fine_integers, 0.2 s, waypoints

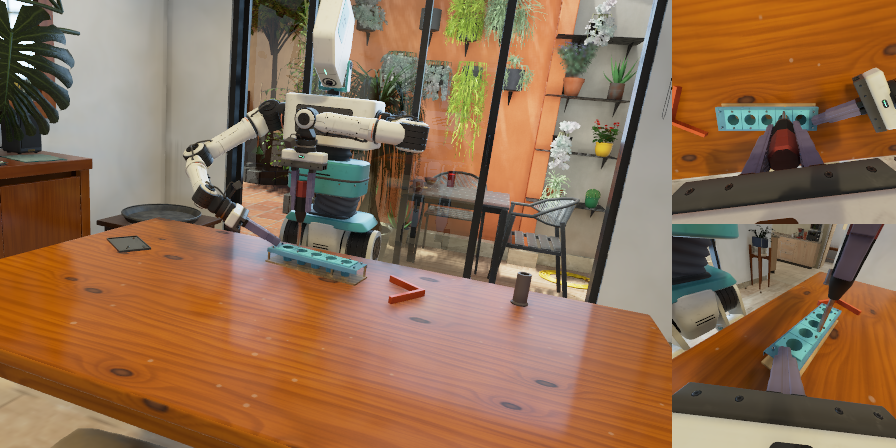R 358 -39 61, -37 79 -49, 91 42 0, 0. L 392 54 193, -1 1 -100, 2 -100 -1, 34. Base. Camera 1725 634 500, -92 -32 -23, -35 93 10
35830,-3870,6117,-11542,-18186,-6841,0,39187,5357,19271,-31358,-374,225,3418,0,0,0

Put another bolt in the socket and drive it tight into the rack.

35739,-4033,5438,-11668,-18294,-6727,247,39246,5369,19891,-31365,-372,220,0,-4,2,1
